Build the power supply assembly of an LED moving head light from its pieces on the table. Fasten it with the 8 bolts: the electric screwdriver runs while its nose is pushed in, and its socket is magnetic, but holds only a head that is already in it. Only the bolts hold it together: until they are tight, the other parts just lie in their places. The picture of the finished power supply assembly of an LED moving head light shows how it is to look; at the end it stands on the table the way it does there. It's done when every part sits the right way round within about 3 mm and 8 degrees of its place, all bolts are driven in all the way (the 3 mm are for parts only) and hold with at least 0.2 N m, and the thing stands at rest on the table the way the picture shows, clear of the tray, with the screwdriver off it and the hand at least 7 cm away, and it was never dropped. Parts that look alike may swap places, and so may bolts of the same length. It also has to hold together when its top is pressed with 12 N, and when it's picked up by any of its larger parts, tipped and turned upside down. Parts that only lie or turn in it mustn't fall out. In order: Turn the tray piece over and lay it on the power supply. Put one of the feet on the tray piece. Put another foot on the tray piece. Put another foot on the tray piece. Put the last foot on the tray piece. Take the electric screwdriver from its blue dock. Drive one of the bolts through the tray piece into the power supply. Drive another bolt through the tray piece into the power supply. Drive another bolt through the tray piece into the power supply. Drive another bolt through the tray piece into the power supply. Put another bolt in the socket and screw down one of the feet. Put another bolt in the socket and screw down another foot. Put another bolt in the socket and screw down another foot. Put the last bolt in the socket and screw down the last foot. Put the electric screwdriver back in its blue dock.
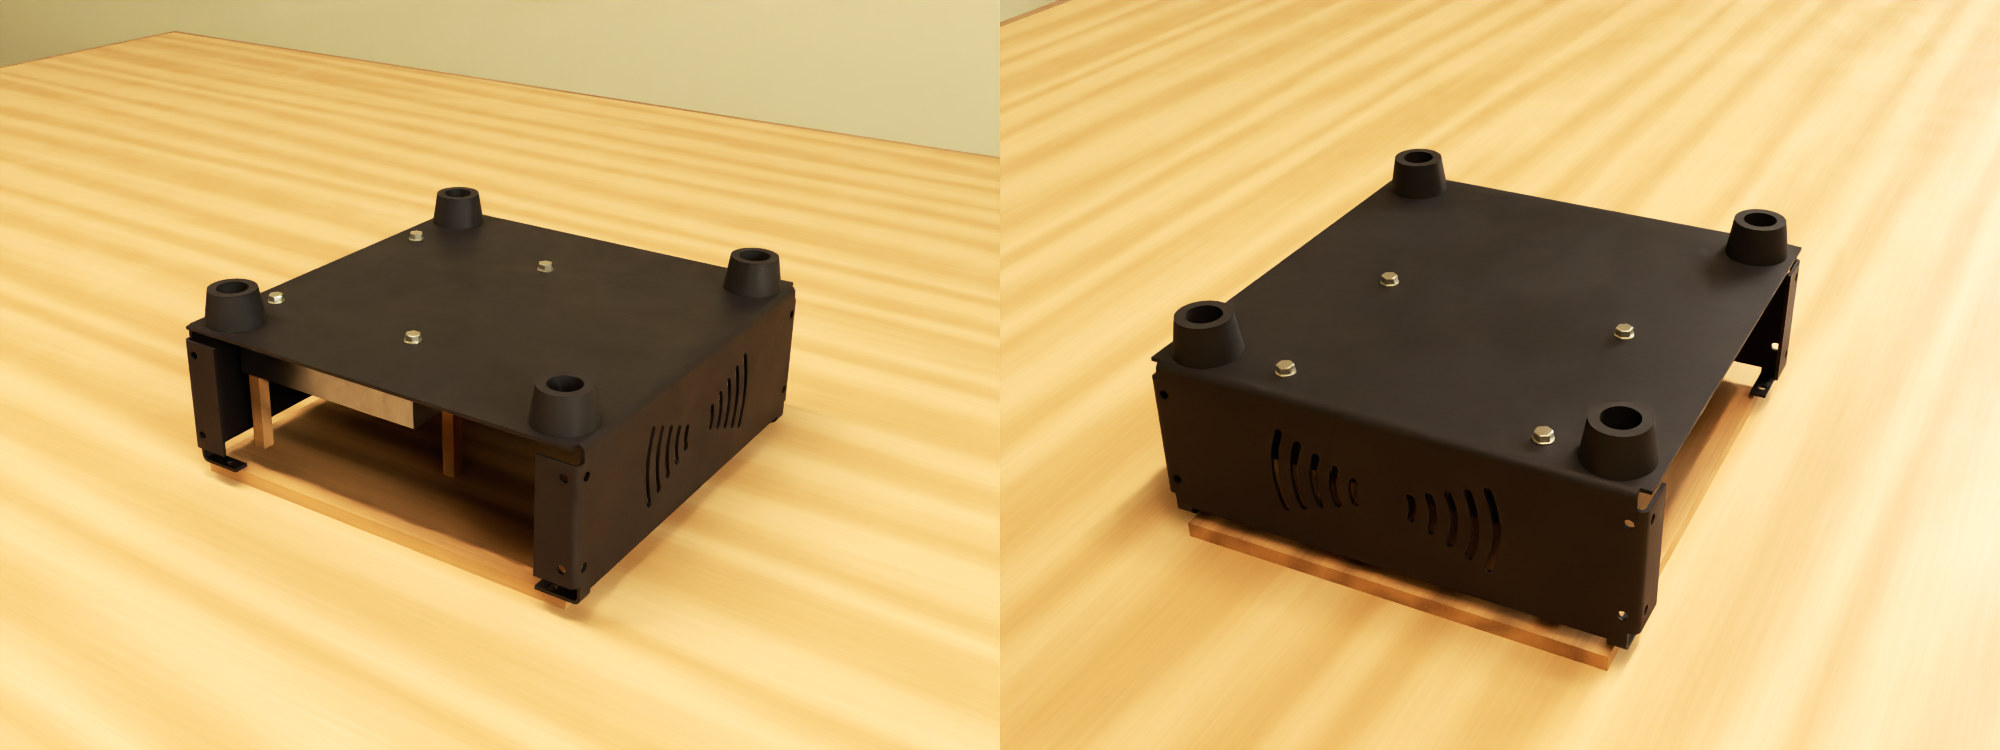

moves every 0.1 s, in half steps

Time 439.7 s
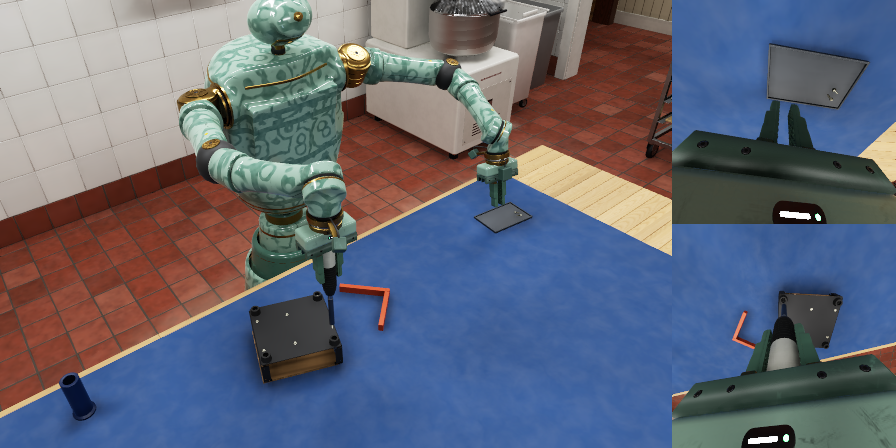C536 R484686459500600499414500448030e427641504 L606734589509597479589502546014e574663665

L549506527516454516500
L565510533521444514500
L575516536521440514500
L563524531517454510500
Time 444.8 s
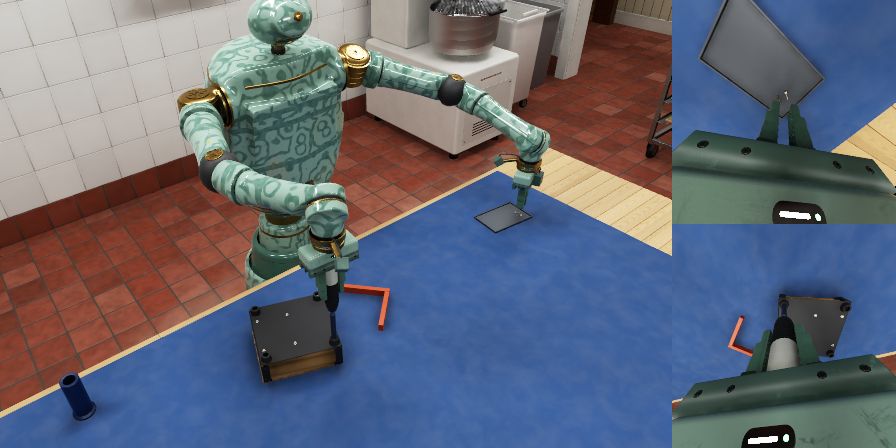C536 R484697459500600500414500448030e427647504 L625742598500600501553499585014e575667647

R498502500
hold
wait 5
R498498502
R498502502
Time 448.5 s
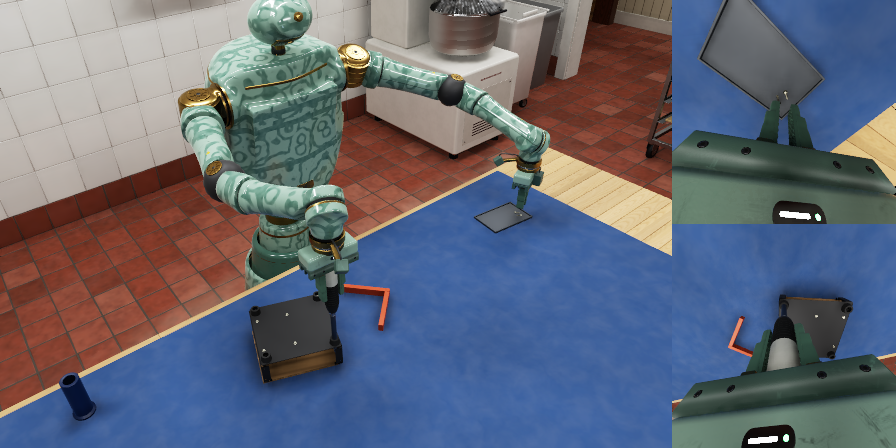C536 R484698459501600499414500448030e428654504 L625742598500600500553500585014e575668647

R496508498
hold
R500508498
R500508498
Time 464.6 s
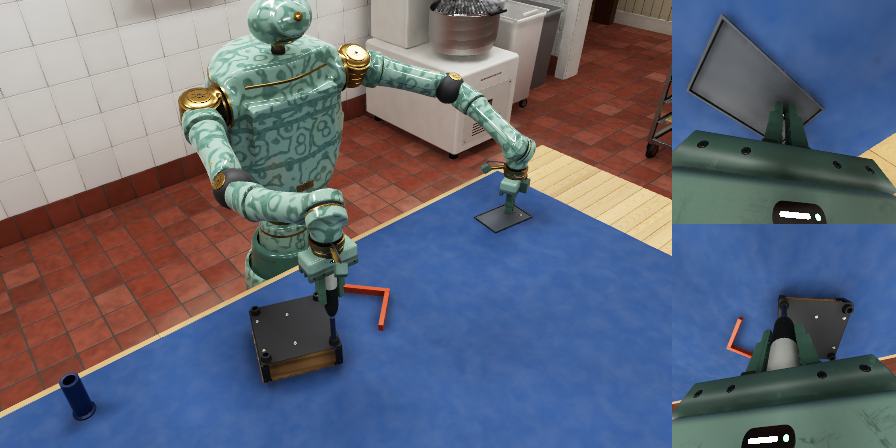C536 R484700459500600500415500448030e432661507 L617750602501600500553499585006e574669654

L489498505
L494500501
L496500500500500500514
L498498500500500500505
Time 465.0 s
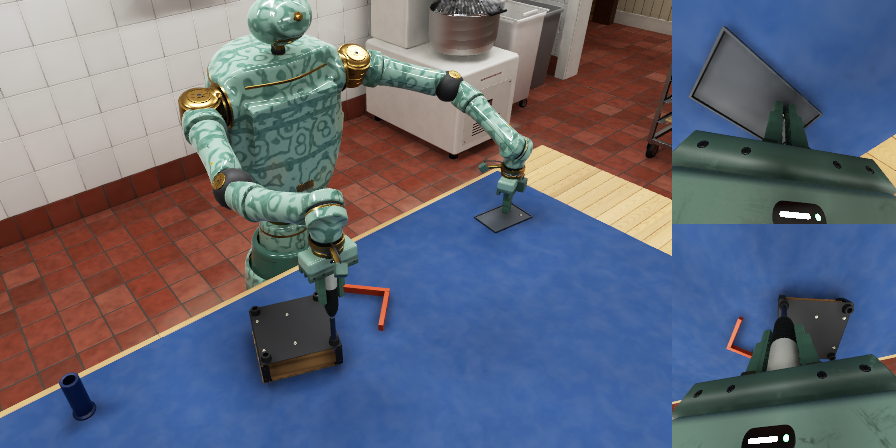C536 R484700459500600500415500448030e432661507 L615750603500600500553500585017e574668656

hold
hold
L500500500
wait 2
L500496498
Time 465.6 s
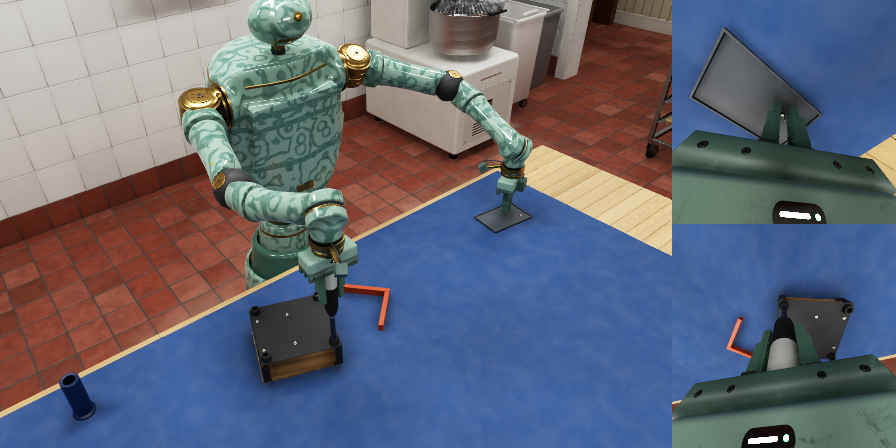C536 R484700459500600500415500448030e432661507 L615750603500600500553500585011e574668656

L500492498
L502484498
L504480496
L509476491
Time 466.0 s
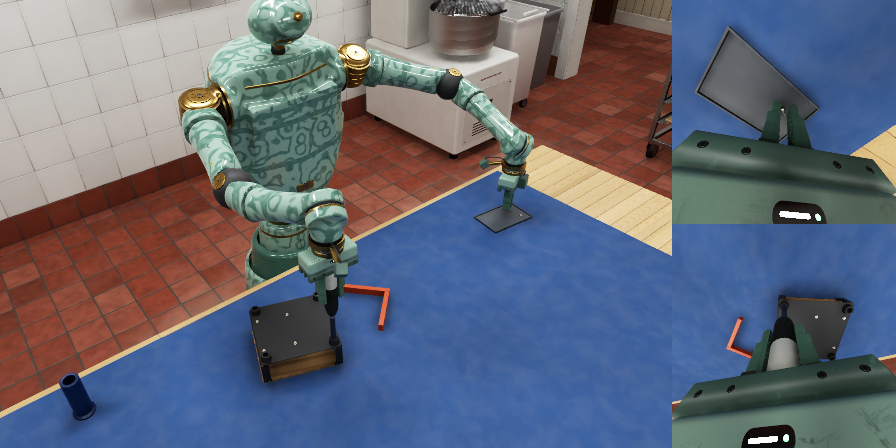C536 R484700459500600500415500448030e432661507 L616746603500600500553500585011e575667657

L513476489
L513480489
L513484491
L509490493
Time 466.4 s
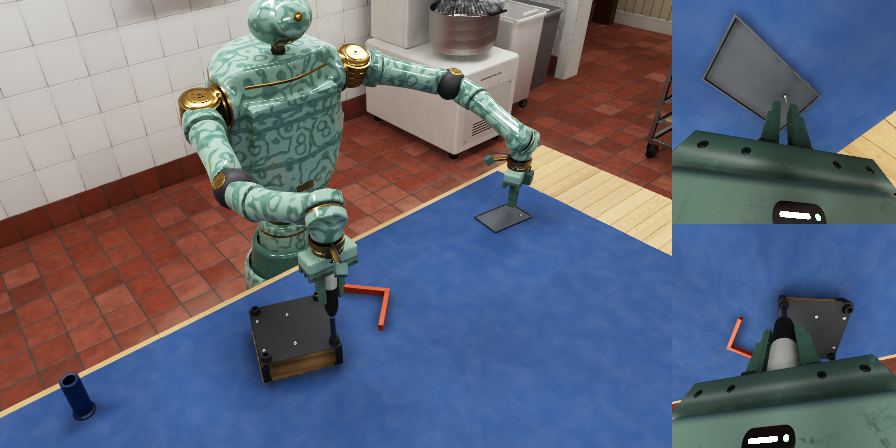C536 R484700459500600500415500448030e432661507 L619742601500600500553500585011e575666654

L504494496
hold
hold
L500500498
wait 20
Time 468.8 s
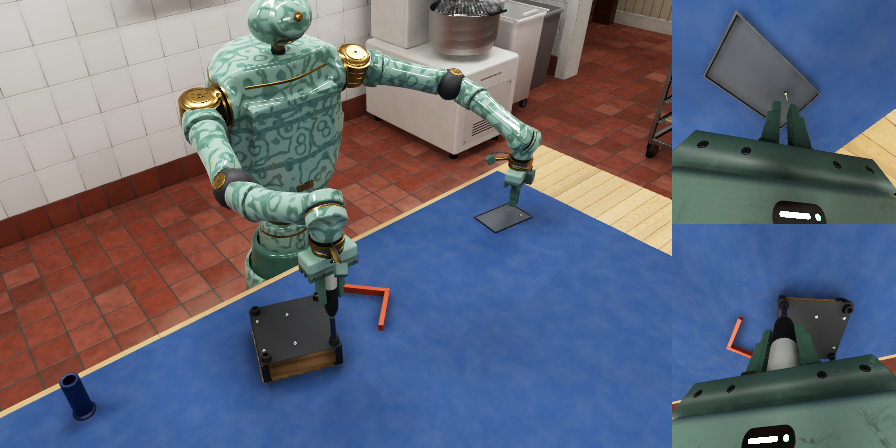C536 R484700459500600500415500448030e432661507 L619742601500600500553500585011e575666653

L500502500500496500500
L500506500500490500500
L502510502500480500500
L502514502500470500500
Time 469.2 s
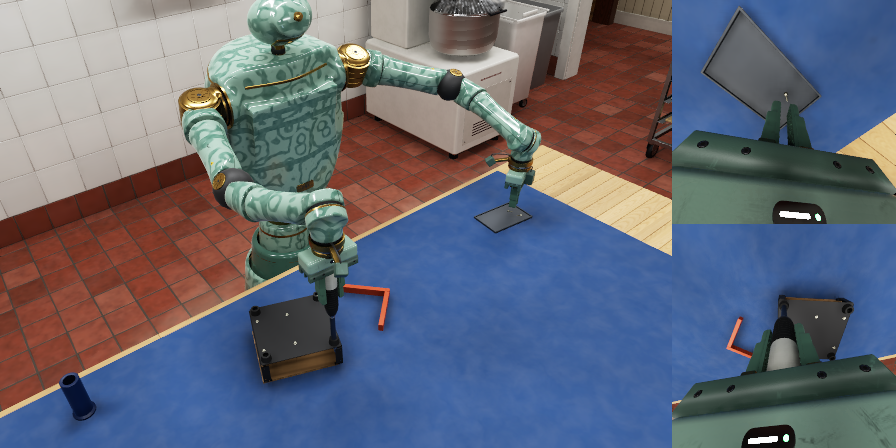C536 R484700459500600500415500448030e432661507 L620743601500600500546500589011e575666653

L502516502500458500500
L502518502500452500500
L502522504500454500500
L502524502500464500500
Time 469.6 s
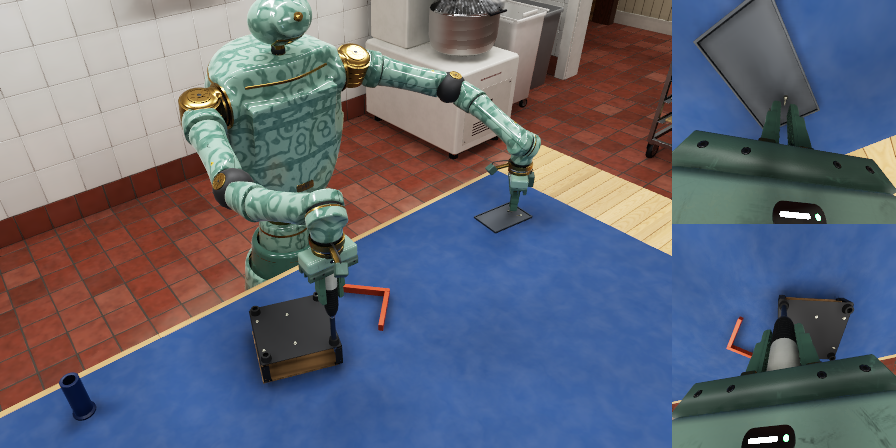C536 R484700459500600500415500448030e432661507 L620747602500600500515500599011e575668652

L500520500500480500500
L500512500
L500506500
L500502500500502500489
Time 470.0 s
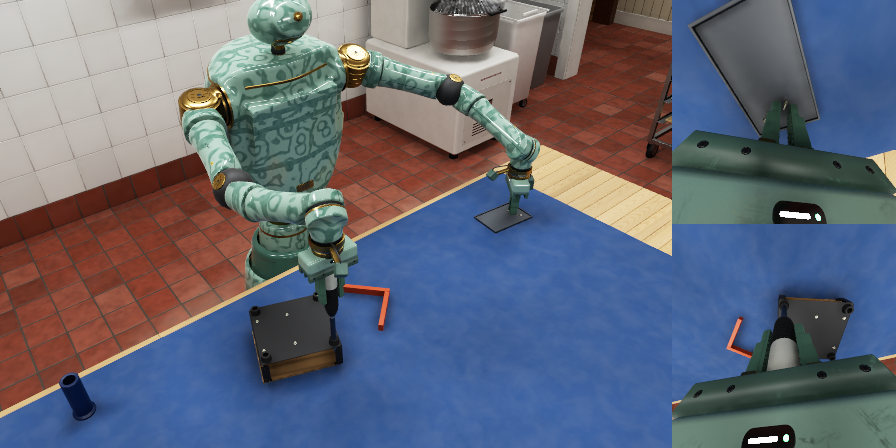C536 R484700459501600500415500448030e432661507 L620750602500600500506500600011e574669651

hold
L500502498500500500500
hold
hold
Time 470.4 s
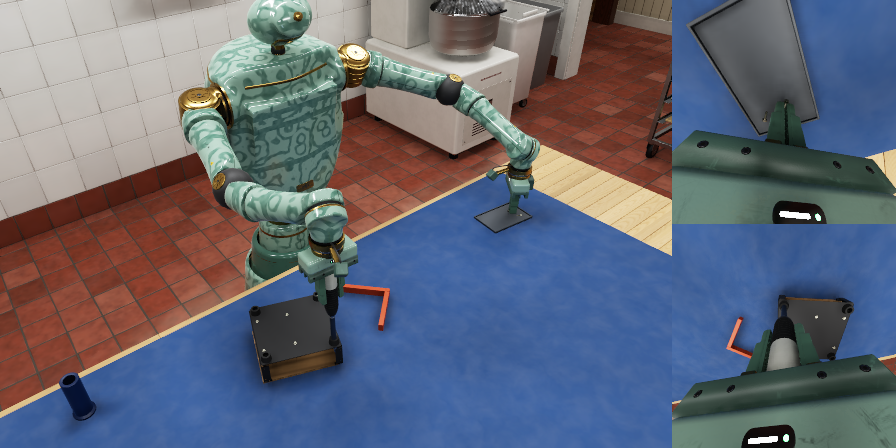C536 R484700459501600500415500448030e432661507 L620750602500600500506500600002e574669651

hold
hold
hold
hold
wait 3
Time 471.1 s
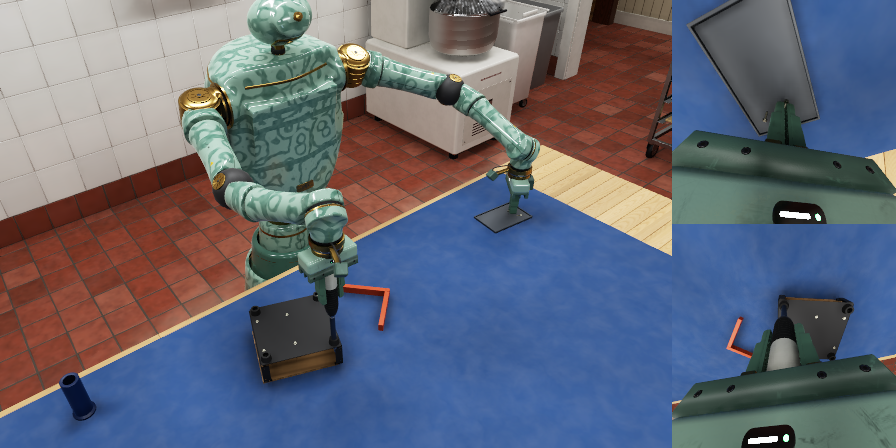C536 R484700459501600500415500448030e432661507 L620750602500600500506500600002e574669651

hold
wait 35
R498508500 L498496498
R500498500 L498488498
R500478502500500498500 L498472498500504500500
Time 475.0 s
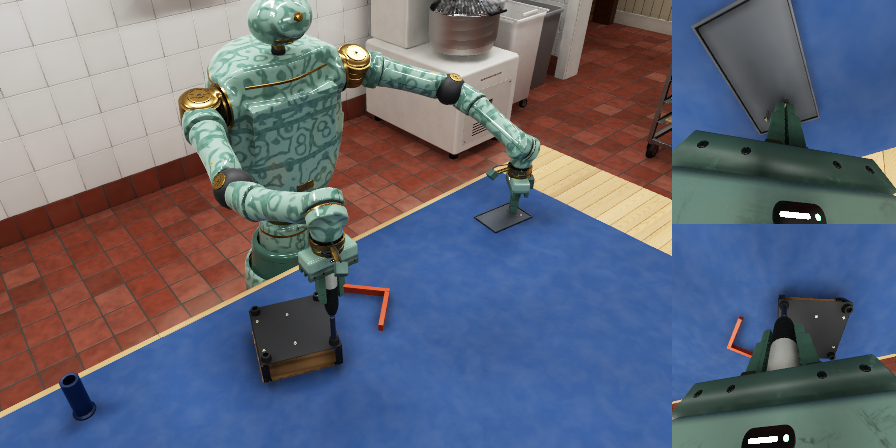C536 R484699458500600500415500448030e432660507 L620749602500600500507500600002e574669652

R501456506499498494500 L492454495498508500500
R509434525498494480500 L473446485492526495500
R521422550496488463500 L451446473485548490500
R523428571493484453500 L430458460481570486500
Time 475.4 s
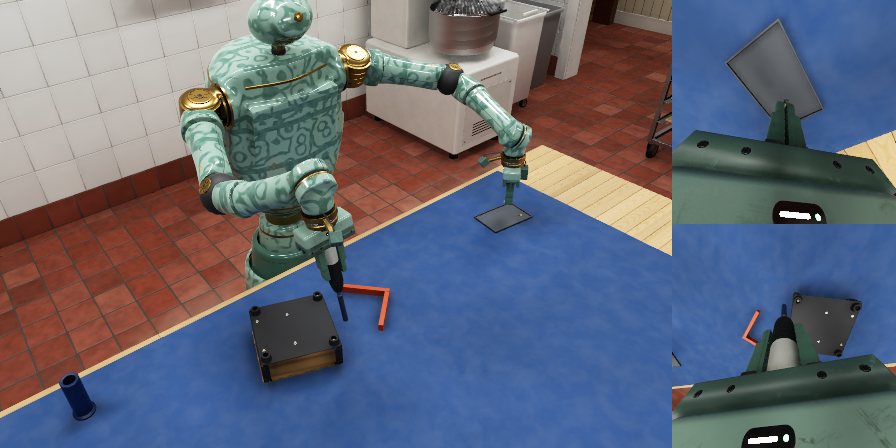C536 R487686465519598497419513443030e425662504 L613738597505600493532505595002e575664660

R529438584489480449500 L418474453478584482500e495482548
R531444592483474450500 L419484451478592476500
R530442594477468455500 L424488454479592470500
R528448595473460471500 L428490456481590466500
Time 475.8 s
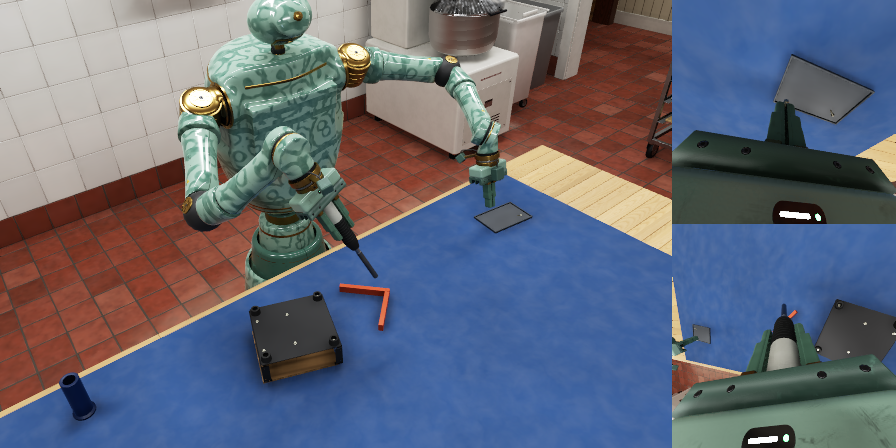C536 R493674484551585491440528425030e413673505 L597734587513595472584504554002e574661669

R530458600471454487500 L432488459482588460500
R532478602471446507500 L434488461485586454500
R533498602471438525500 L436490461487584450500
R535514602476432540500 L438490461490582447500
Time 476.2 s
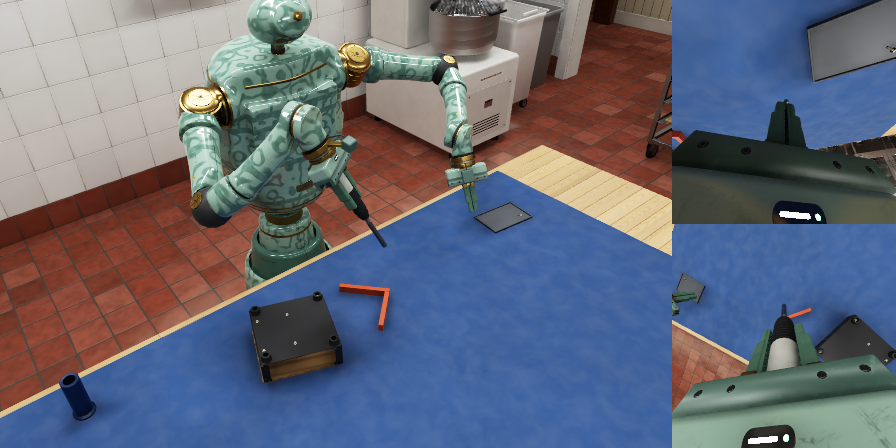C536 R500671506546588493475506403030e418671505 L583732578520586452596474494002e572662673

R536522600481428550500 L439488463490578443500
R534526600486430553500e582410507 L441486464490574439500
R532526600490434553500e584402519 L439486463493572433500
R535520592495448544500e585416533 L439486463495568429500
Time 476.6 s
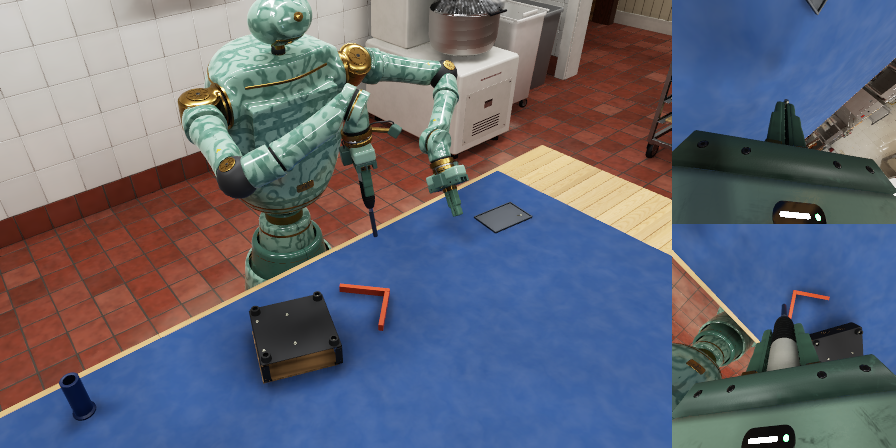C536 R507677527510599499524497403030e435653507 L570729570526571435558435452002e572666672

R543512587499464528500 L439484463496564425500
R548506575501482514500 L438486463496560421500e499530472
R550498560 L436484461498556419500
R538494538500498500500 L441484466500546428500
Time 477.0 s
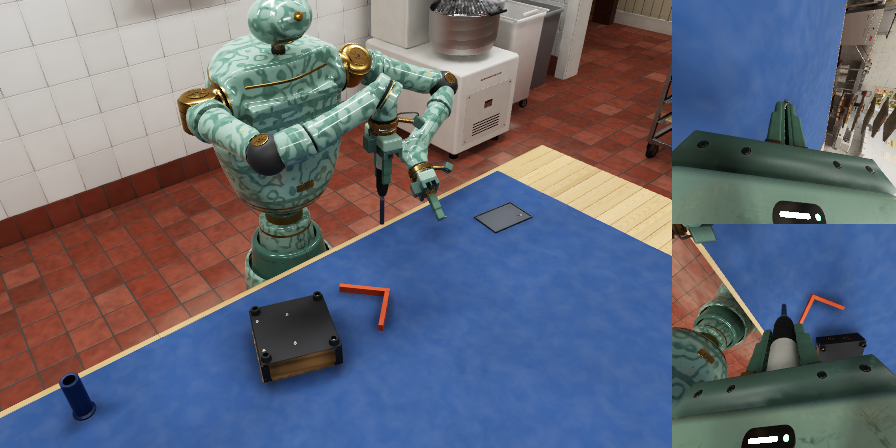C536 R517678541500600500536500407030e451645517 L557726562531554422490420441002e571672666

R522494518 L454488475500532444500
R511494509 L464490480499524454500
R507494507 L466492480501522456500
R506496505 L464492480501520456500
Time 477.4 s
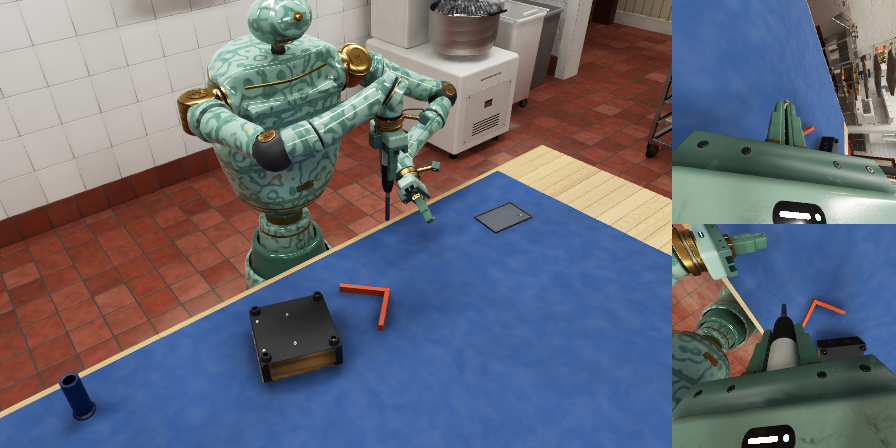C536 R520678543500600500536500407030e455645520 L549724557533543416452431446002e570678661

L464490482501518456500
L462490482501518454500
L460490480501518454500
L460490478501516456500
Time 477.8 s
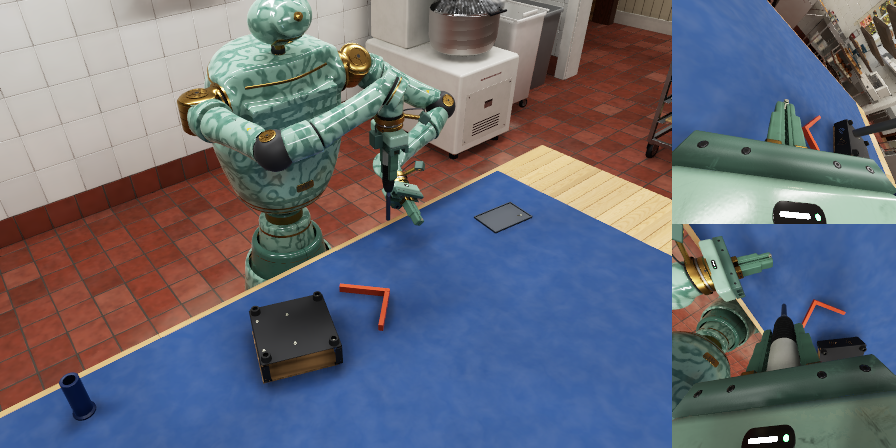C536 R520678543500600500536500407030e455645520 L540722553534532412425452454002e568683654

L458490479500512458500e489522455
L458490479502510458500
L458490477502510458500
L454490475502510458500
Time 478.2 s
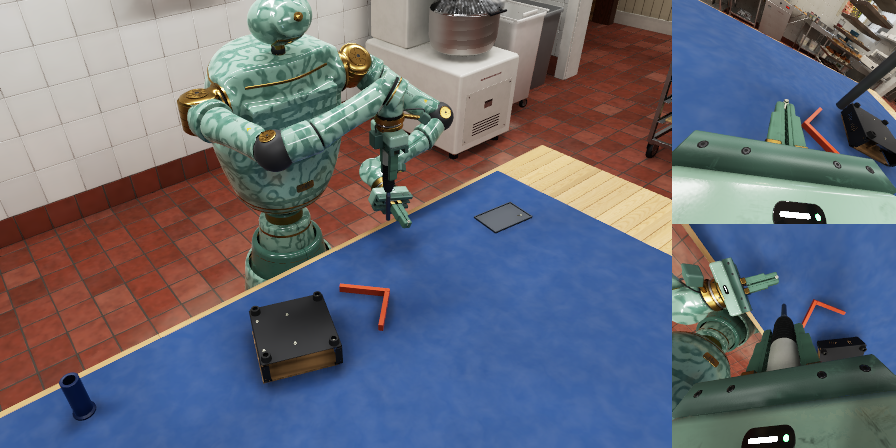C536 R520678543500600500536500407030e455645520 L531721548536522409411479460002e565688644

L450490475500508460500
L458492479501506468500
L469494487500504478500
R500496502 L483496494
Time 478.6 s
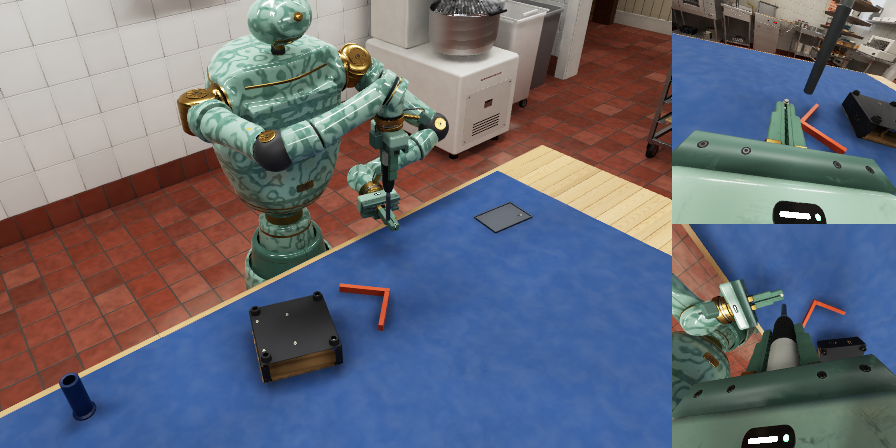C536 R520678543500600500536500407030e455645520 L524719544536515408407499463002e561693636

L492496497500502498500
L498498500
hold
hold
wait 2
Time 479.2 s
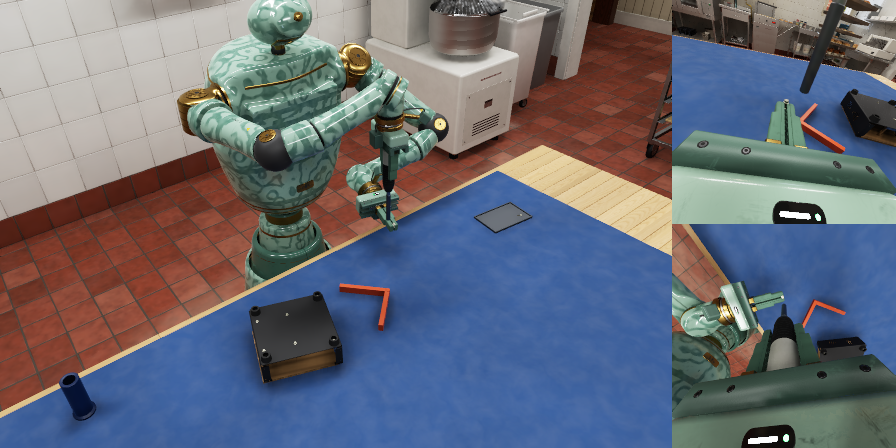C536 R520678543500600500536500407030e455645520 L523719544535515408407499464002e561693636

L500498500500498498500
hold
L500500502500500500500
hold
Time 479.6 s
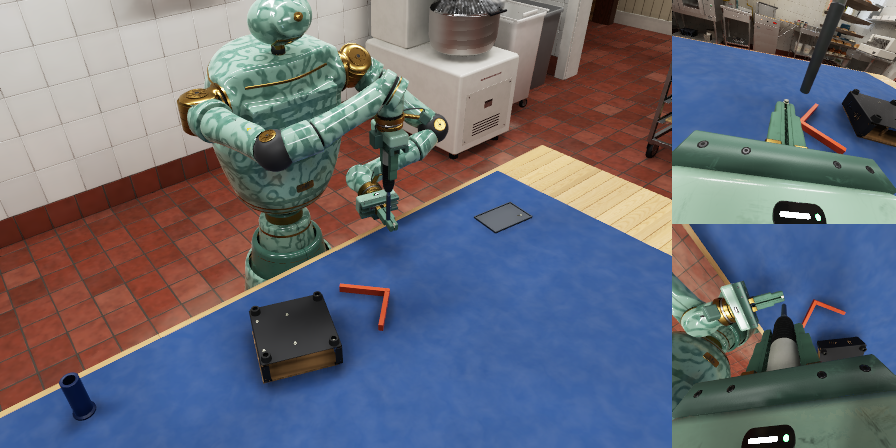C536 R520678543500600500536500407030e455645520 L523719544536515408407500463002e560693636

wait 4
R500498502
R502500502
R508500505
R513502507
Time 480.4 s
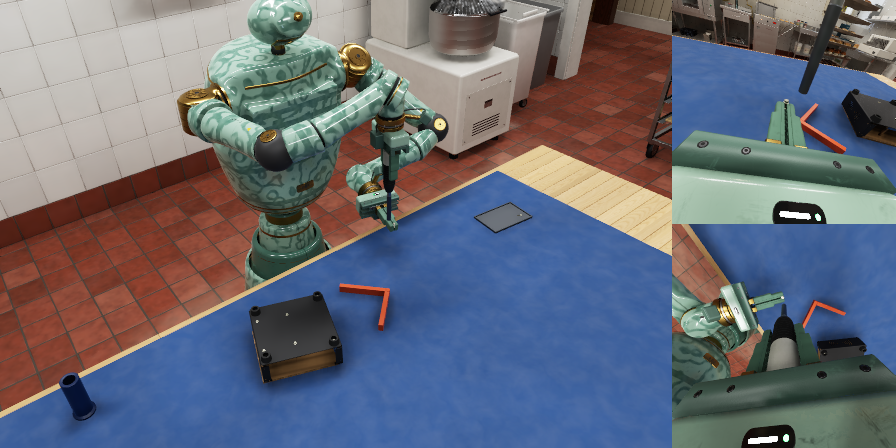C536 R521678543500600500536500407030e456645521 L523719544536515408407499463002e561693636

R517506508
R513510507
R506510505 L498498500
R502506502
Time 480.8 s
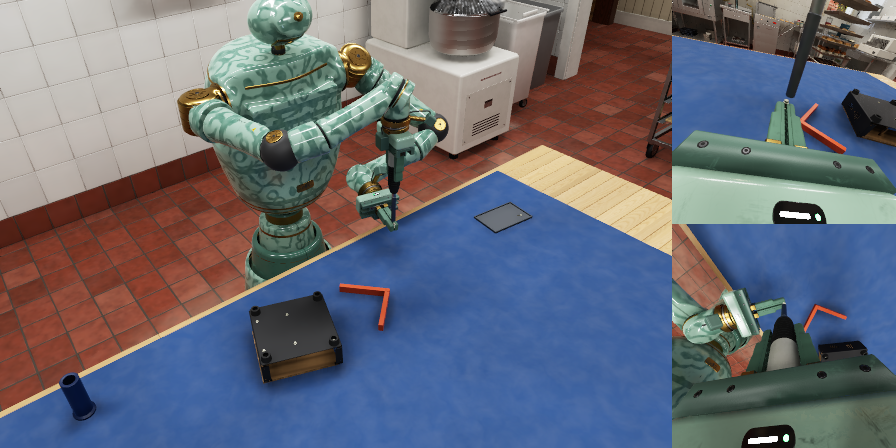C536 R524680545500600500536500407030e458647523 L523719544536515408407499463002e561693636

hold
hold
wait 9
R500500502
R500504502
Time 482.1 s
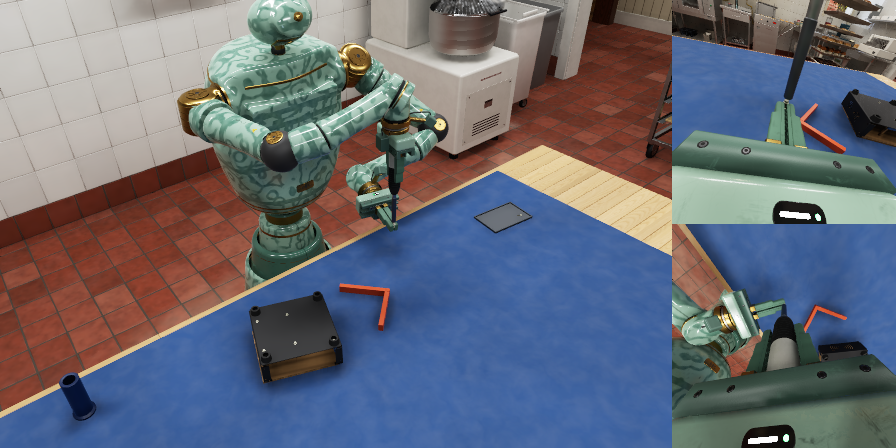C536 R524681545501600500536500407030e458647523 L523719544536515408407499463002e561693636

R500506502
R498508500
R498510500
R498510500
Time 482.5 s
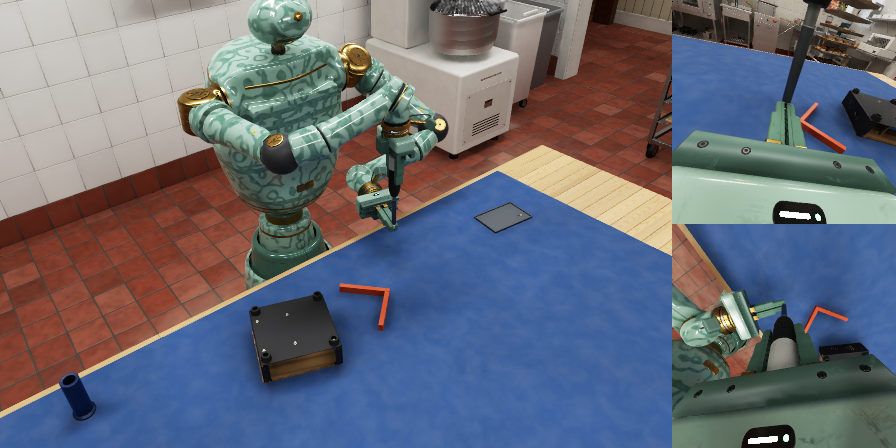C536 R524683545501600500536500407030e458649523 L523720544536516408407499464002e561693636

R498512500
R498510500
hold
R498502502
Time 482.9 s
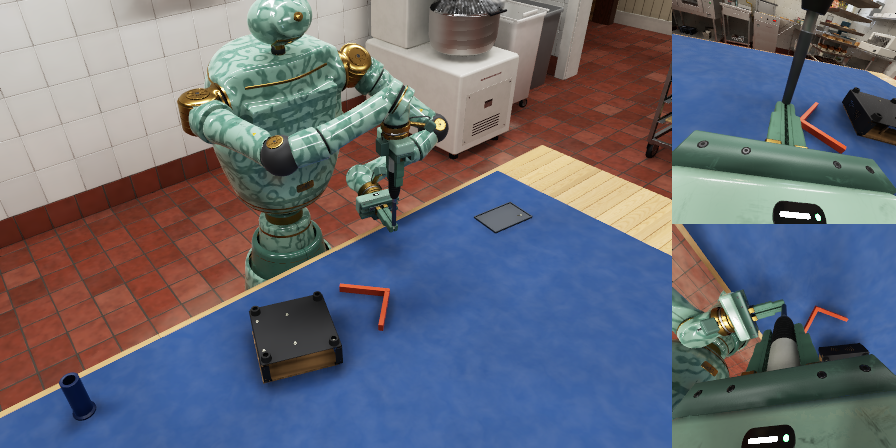C536 R524684545501600500536500407030e458650523 L523720544536516408407499464001e561693636

R498496504
R498496502
R498498502
hold
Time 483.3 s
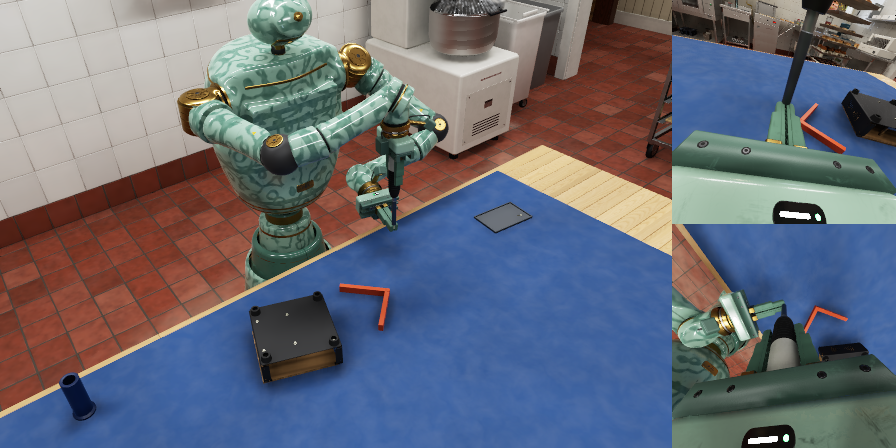C536 R524683545501600500536499407030e458649523 L523719544536516408407499463001e561693636

hold
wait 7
L500498500500500500514
hold
R498496502
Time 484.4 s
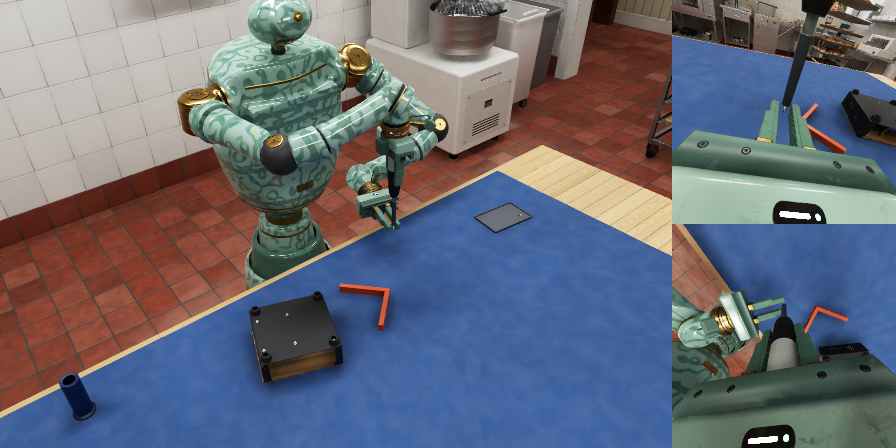C536 R524683545501600500536500407030e458649523 L523719544536516408407499463015e561693636

hold
hold
hold
R500494500
R500486500
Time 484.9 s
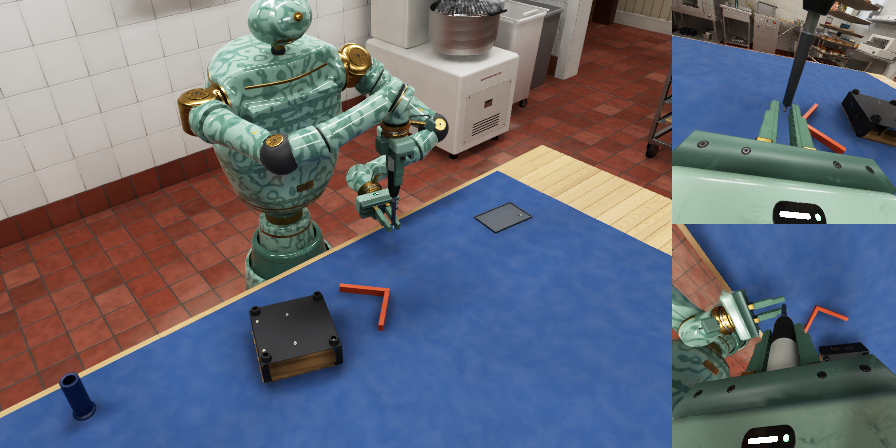C536 R524683545500600500536500407030e458649523 L523719544536516408407499463015e561693636

R500478502
R498474502
R498476500
hold
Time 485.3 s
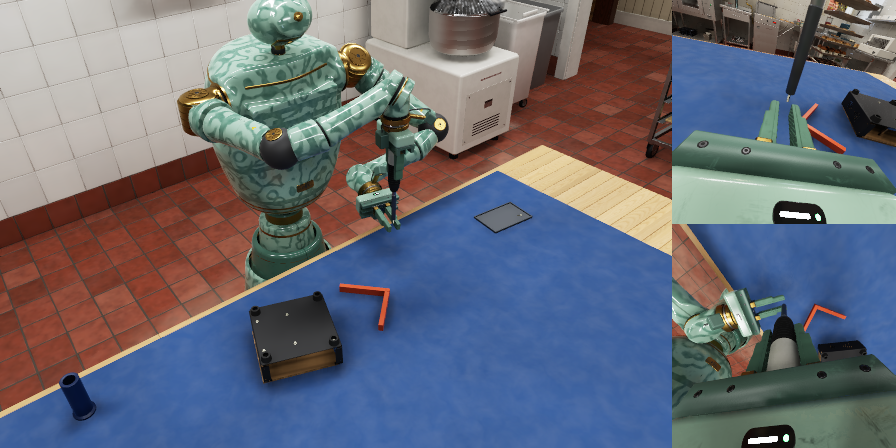C536 R524678545501600500536500407030e458645523 L523719544536516408407499463015e561693636

hold
R500498502
hold
hold
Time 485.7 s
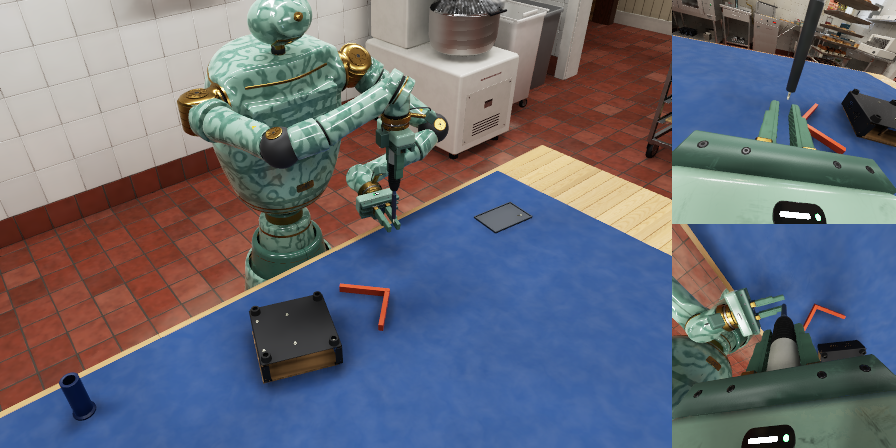C536 R524678545500600500536500407030e458645523 L523719544536516408407499463015e561693636

hold
hold
hold
hold
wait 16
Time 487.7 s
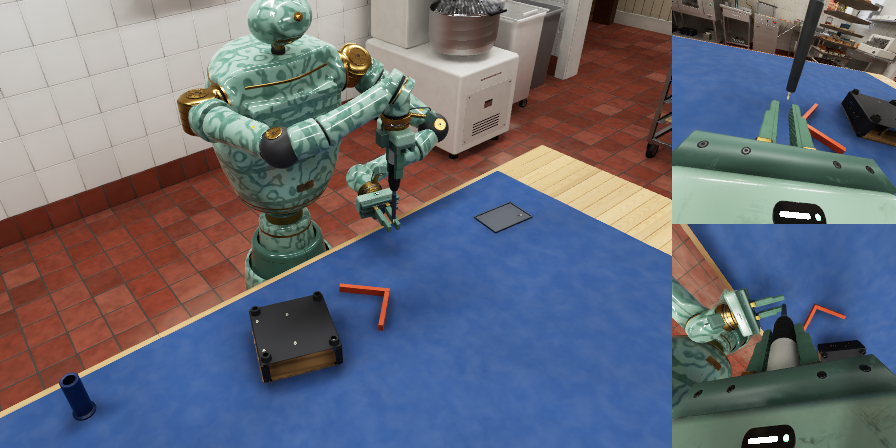C536 R524678545500600500536500407030e458645523 L523719544536516408407499464015e561693636

hold
R494496497 L497498506500500500496
R489498493500502500500 L495498514
R476498483500506500500 L501498524500500502500
